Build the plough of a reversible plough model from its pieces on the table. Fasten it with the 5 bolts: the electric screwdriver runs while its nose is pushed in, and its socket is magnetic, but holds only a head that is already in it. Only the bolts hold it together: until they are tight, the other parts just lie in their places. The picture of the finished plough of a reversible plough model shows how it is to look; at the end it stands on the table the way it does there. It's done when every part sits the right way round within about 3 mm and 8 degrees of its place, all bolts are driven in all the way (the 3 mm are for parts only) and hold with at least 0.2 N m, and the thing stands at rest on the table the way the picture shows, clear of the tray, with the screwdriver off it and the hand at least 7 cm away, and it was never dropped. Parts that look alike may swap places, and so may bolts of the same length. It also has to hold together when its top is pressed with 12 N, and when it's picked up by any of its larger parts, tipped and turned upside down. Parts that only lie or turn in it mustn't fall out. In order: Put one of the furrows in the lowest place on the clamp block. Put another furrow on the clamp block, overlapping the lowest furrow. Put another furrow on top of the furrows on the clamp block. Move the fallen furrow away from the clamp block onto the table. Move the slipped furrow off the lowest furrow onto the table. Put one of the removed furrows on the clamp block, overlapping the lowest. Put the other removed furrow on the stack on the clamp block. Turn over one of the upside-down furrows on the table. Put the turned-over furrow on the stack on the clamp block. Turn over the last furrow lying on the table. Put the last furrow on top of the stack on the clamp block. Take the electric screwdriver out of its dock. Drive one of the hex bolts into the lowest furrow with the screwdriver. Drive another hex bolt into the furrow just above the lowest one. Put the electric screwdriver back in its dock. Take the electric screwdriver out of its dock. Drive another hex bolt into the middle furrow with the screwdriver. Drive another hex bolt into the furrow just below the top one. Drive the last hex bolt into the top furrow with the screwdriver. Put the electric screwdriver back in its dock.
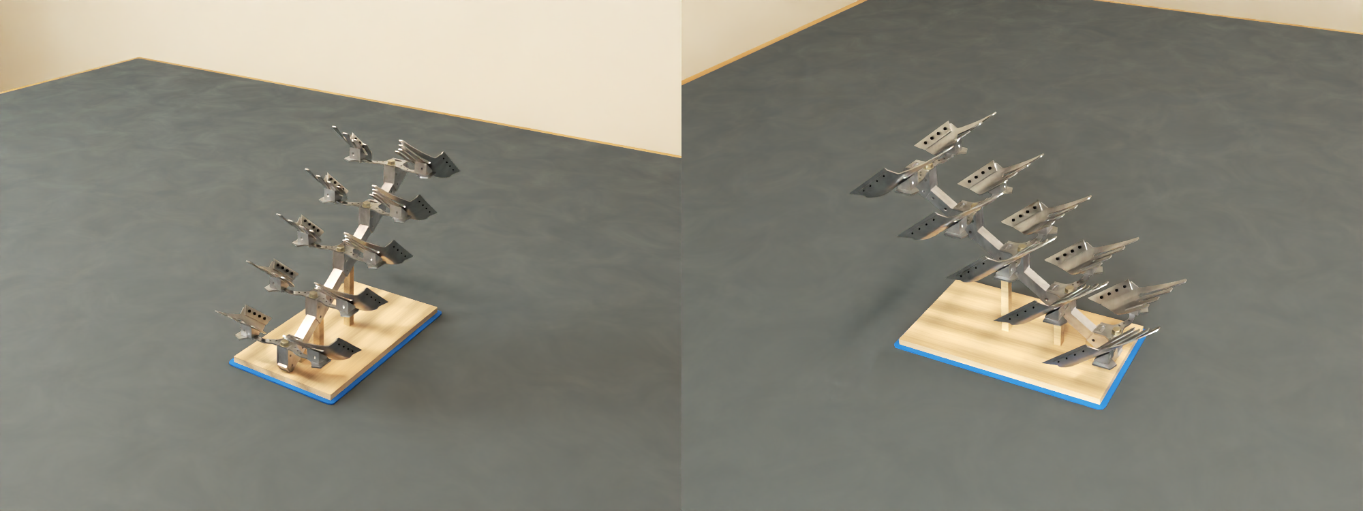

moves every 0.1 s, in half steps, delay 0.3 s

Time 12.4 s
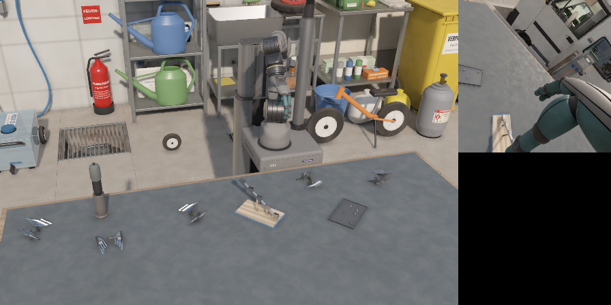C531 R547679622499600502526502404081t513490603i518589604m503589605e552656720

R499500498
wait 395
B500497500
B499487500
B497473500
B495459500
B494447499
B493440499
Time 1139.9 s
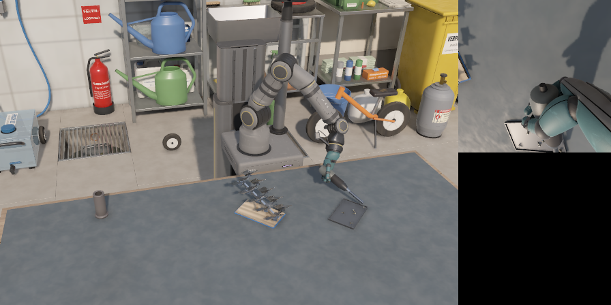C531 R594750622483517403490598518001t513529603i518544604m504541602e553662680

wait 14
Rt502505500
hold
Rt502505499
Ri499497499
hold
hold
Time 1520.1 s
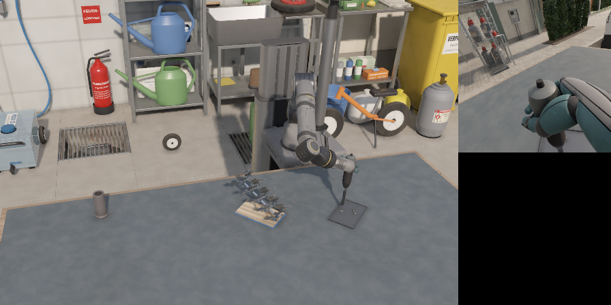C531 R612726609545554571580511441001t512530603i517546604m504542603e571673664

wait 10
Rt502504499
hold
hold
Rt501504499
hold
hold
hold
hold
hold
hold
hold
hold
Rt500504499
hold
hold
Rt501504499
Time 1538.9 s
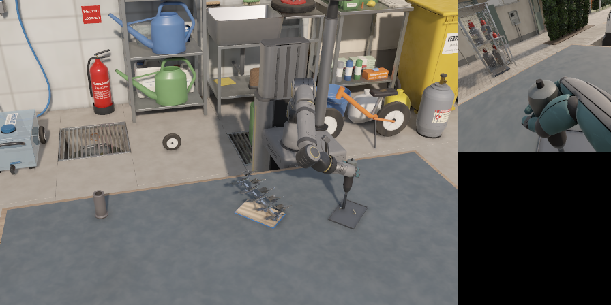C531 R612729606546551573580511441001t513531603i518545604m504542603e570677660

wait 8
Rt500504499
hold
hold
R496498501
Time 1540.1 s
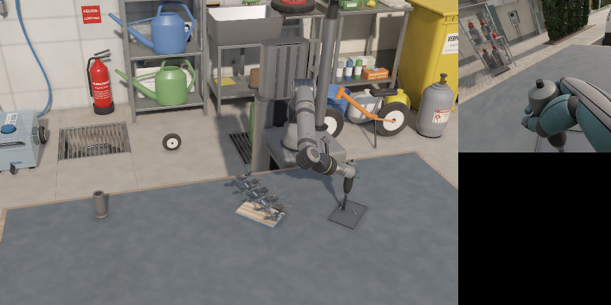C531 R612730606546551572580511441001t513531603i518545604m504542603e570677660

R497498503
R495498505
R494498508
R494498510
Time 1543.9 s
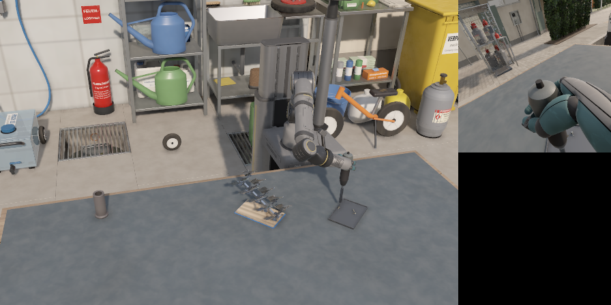C531 R610726613546550573581512442001t512530603i518545604m504543604e570672665

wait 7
Rt502504499
hold
hold
hold
hold
hold
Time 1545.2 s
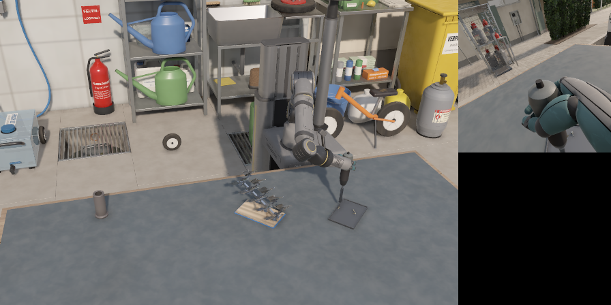C531 R610726613546550573581512442001t513531603i518545604m504543604e570672665

Rt501504499
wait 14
Rt500504499
hold
hold
hold
hold
Rt501504499
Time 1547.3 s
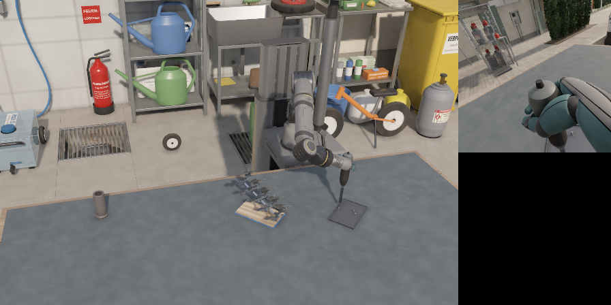C531 R610726613546550573581512442001t512531603i518545604m504543604e570672665

hold
R500494500t502506498i500496499m500499499
R498490501499498502500t502507498
R499486502497496505500i500495498m500498499
R500484506496492509500
R503484510494486516500
R506488515492478523500i499497499
R507496519492472529500t502507498
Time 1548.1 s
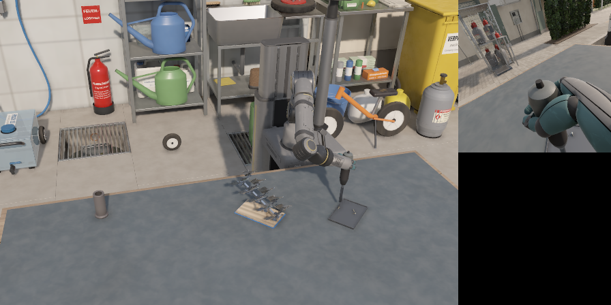C531 R610725613545551574581512442000t513532603i518545604m504542603e570671666

R508502521490470532500
R508508521491470534500
R508510521489468534500
R508512523489468534500
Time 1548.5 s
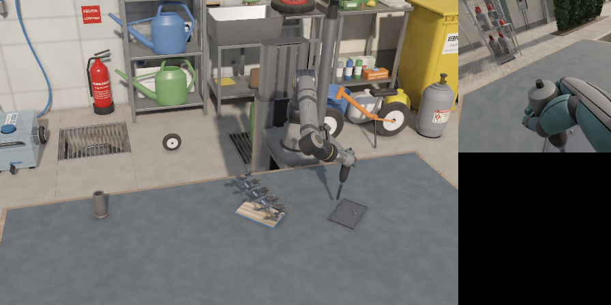C531 R610724615532558575584519450000t513532603i518544603m504542603e572670667

R509514525489468534500
R509516525489468536500
R509516525489468536500
R509518525489468536500m500498499
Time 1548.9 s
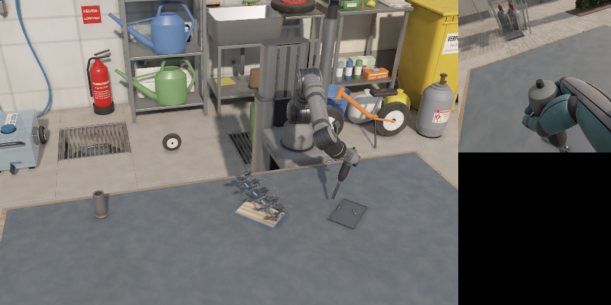C531 R610726619507565576587533463000t513532603i517544603m504542603e576670667

R509520525489468534500
R507522527489468534500
R507524527489468534500
R507524525489468534500
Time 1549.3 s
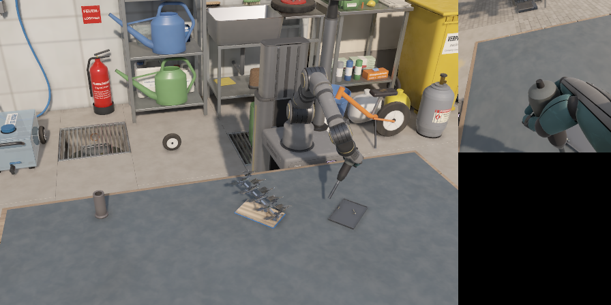C531 R610729623482568571585548476000t513532603i517544603m504542604e581669669

R507524525489468534500
R507526525489468534500t501506498
R507528527489468534500
R507528527489468534500
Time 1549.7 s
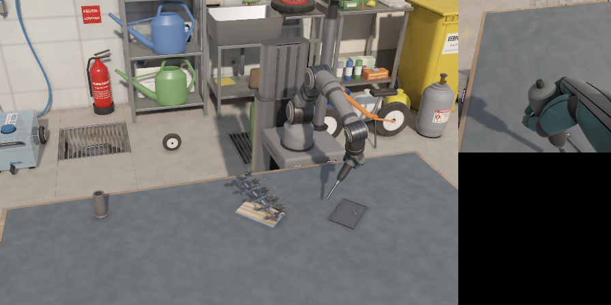C531 R611733627457566562577562487000t513532603i517544603m503541603e585668671

R506528528489468534500
R506528528489468534500
R506530528489468534500
R506530528489468534500
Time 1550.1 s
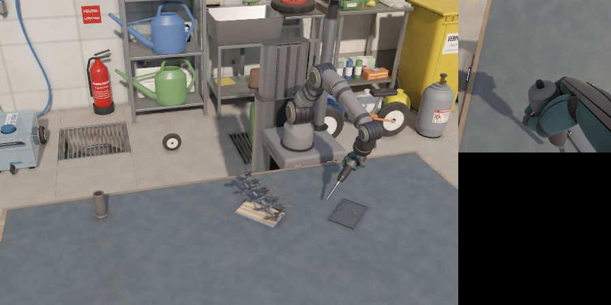C531 R611738630436559549566575496000t513532602i517544603m503541603e590667673

R506530528489468534500
R506528528490468532500t501505499
R506528528490468532500
R506526528490470532500
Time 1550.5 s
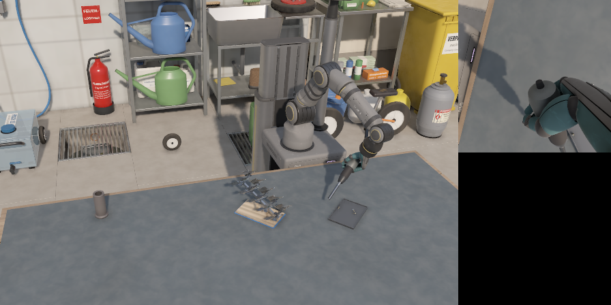C531 R611742634418547533550586502000t513532602i517544603m503541603e594667675

R505524526491474527500
R504520522492478523500t501506498
R502514514494484516500
R500508508
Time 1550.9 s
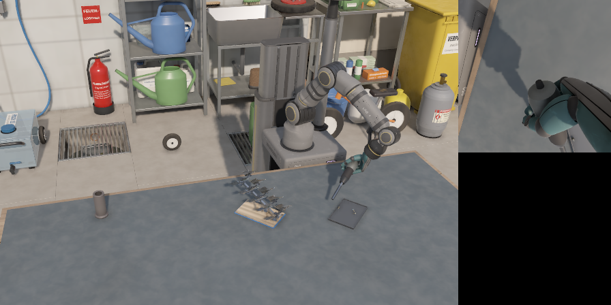C531 R611746638407532516533594505000t513532603i517544603m503541603e599668676

hold
hold
Rt501505499
hold
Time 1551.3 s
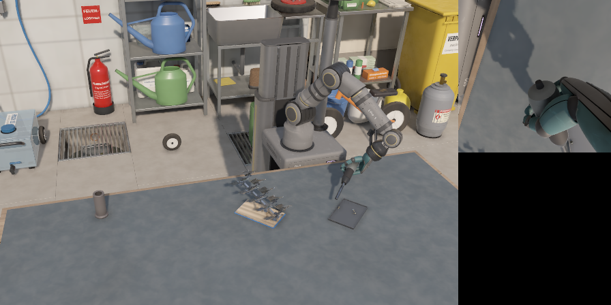C531 R611749640403522505522597504000t512532602i517544603m503541603e602669677

hold
hold
hold
Rt502506498
hold
hold
hold
Rt502505499
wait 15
Ri500497500
hold
hold
Ri500495498
hold
hold
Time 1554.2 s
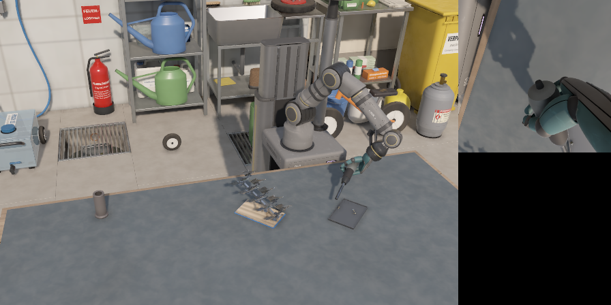C531 R611749640402522505522598504000t513532603i518546605m503541603e602669677

hold
Ri499497499
hold
hold
Ri500496499
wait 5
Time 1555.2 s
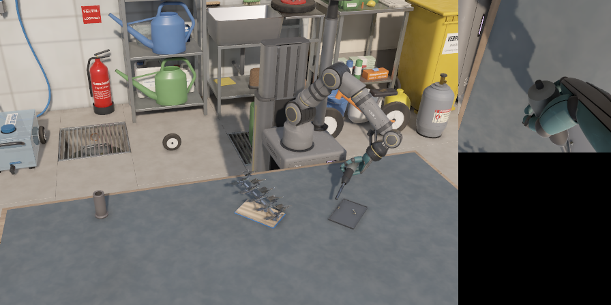C531 R611749640402522505522598504000t513532603i518545604m503541603e602669677

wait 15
Rt503506499i499495498
hold
hold
Rt502506498
hold
Rt501506498
hold
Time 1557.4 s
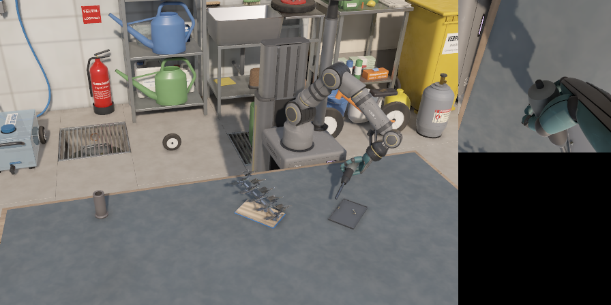C531 R611749640402522505522598504000t514532603i518544603m503541603e602669677

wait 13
Rt501505499
hold
hold
Rt501506498
hold
hold
hold
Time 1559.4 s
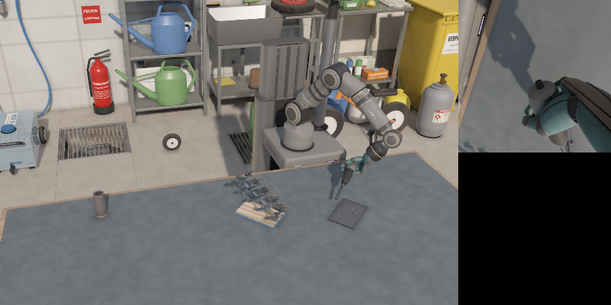C531 R611749640402522505522598504000t513532603i518544603m503541603e602669677

hold
R500500500
R504504499
R508508500
R515514500500498500500
R519518501
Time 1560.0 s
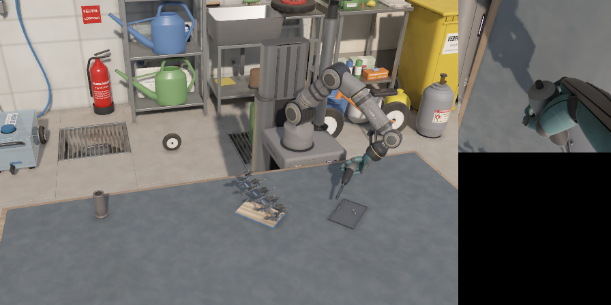C531 R611749640402522505522598504000t513532603i518544603m503541603e602669677

R521522502501498498500
R519524503501498498500
R513522503
R507520502
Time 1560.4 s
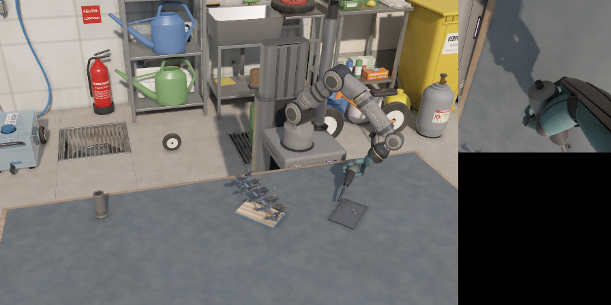C531 R614751640402521504521598505000t513532603i518544603m503541603e604671676

R502514501
R500510500
hold
hold
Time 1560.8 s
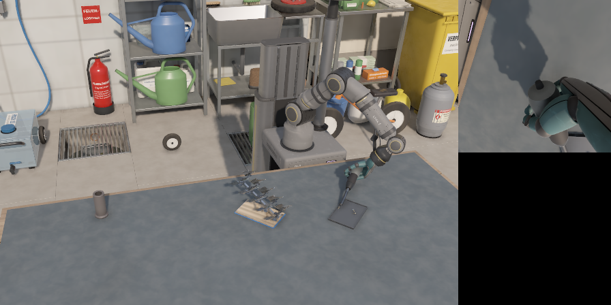C531 R616755641403522504522597506000t513532603i518544603m503541603e606673674

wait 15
Rm500497499
hold
hold
hold
R498500499
Rt501505499
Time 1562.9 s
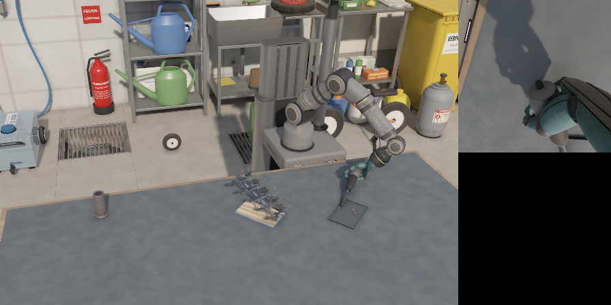C531 R616756641403522504522597506000t513532603i518544603m503541604e607673674

hold
R499500498
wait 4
R498498501
hold
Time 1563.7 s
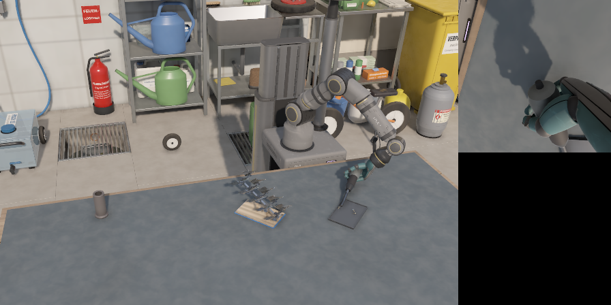C531 R616757640403522504522597506000t512532603i518544603m503541604e607674674

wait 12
R498498499
R497500497
R495500495
R493500496
R493498496
hold
R495498497
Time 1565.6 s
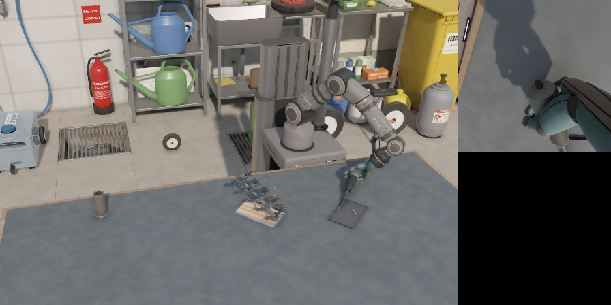C531 R616757640403522504522597506000t512532603i518544603m503541603e607674674

hold
Rt502506498
hold
hold
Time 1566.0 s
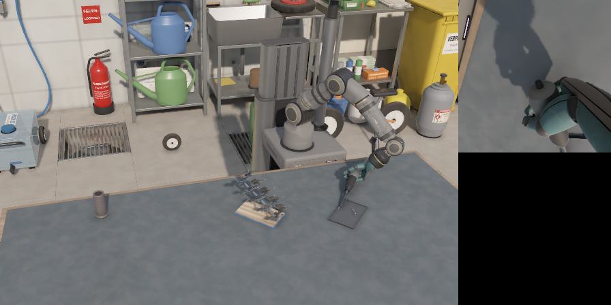C531 R615757640403522504522597506000t512532603i518544603m503541603e606673674

Rt501505499
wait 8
Rt501506498
hold
hold
Rm501497498
hold
hold
Rm500498499
hold
R498498499
hold
hold
R498498499
hold
hold
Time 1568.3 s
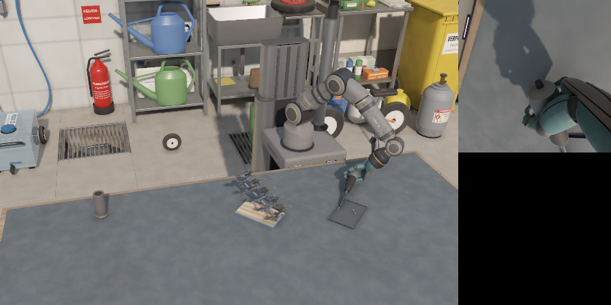C531 R615757640403522504522597506000t513532603i518544603m504541603e606673674

Rt500505499i500496499
hold
hold
hold
Rm500499500
hold
hold
Rt501506498m500498499
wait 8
R498498499
R497496497
R496496495
R494496493
R493498490t502505499
R492498488
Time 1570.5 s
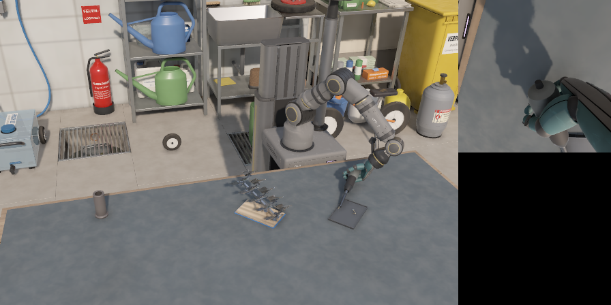C531 R615757639403522504522597505000t513532603i518545604m504541603e606673674

R492498488
R492498488
R492498486
R492500486m500499499
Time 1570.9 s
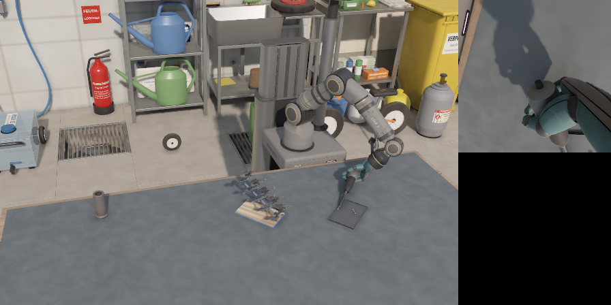C531 R614757638403522504522597506000t513532603i518545604m504541603e606673673

R492500486
R490500486
R490498486
R490498486t501506499
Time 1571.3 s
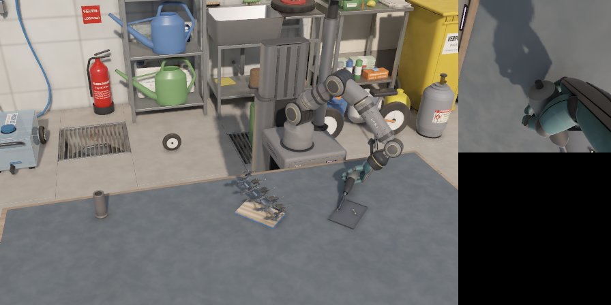C531 R613757636403522504522597506000t513532603i518545604m504541603e606674672

R490498486m500499500
R492498486
R492498486t501506498
R492498486
